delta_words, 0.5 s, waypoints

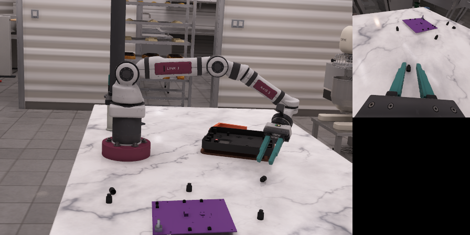R 299 433 1379, -41 58 -70, -86 0 51, 27. Camera 498, 1 22 97, 100 -5 0

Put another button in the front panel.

R down 29 near 15 cw 1
